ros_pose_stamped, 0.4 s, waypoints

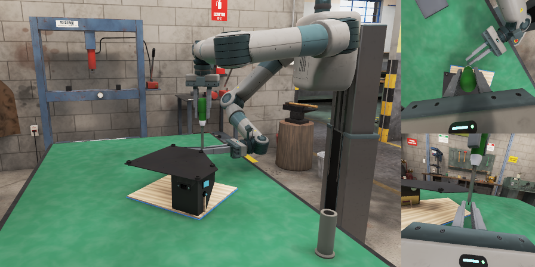R 535 80 101, 97 26 -2, 26 -97 0, 16. L 543 81 253, 0 0 -100, -97 26 0, 36. Base. Camera 579 1355 486, -2 -97 -24, -100 2 0
right_pose: {position: {x: 0.5353, y: 0.0803, z: 0.1012}, orientation: {x: -0.708, y: -0.094, z: -0.694, w: 0.092}}
right_gripper: {position: 0.0163}
left_pose: {position: {x: 0.5434, y: 0.0808, z: 0.2531}, orientation: {x: -0.610, y: 0.792, z: -0.001, w: 0.000}}
left_gripper: {position: 0.0362}
base: {forward: 0.0000, left: 0.0000, turn_left: 0.000}

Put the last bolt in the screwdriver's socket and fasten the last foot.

right_pose: {position: {x: 0.5200, y: 0.0707, z: 0.0962}, orientation: {x: -0.707, y: -0.094, z: -0.695, w: 0.092}}
left_pose: {position: {x: 0.5435, y: 0.0848, z: 0.2691}, orientation: {x: -0.609, y: 0.793, z: 0.000, w: 0.000}}
left_gripper: {position: 0.0263}
base: {forward: -0.0001, left: 0.0007, turn_left: 0.000}
